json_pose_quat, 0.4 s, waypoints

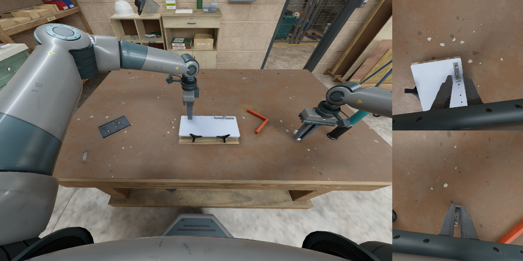R 543 -511 22, 0 1 -100, 14 99 1, 13. L 651 40 66, 0 0 -100, 100 0 0, 28. Base. Camera 133 -1 560, 64 1 -77, 2 -100 0
{"right": {"position": [0.543, -0.511, 0.022], "rotation": [0.000, -0.071, -0.997, -0.005], "gripper": 0.013}, "left": {"position": [0.651, 0.040, 0.066], "rotation": [0.001, -0.709, -0.705, -0.001], "gripper": 0.028}, "base": [0.000, 0.000, 0.000]}

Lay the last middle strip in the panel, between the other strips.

{"right": {"position": [0.558, -0.446, 0.056], "rotation": [0.000, 0.059, -0.998, -0.005], "gripper": 0.010}, "left": {"position": [0.622, 0.097, 0.091], "rotation": [0.000, -0.759, -0.651, -0.002]}}
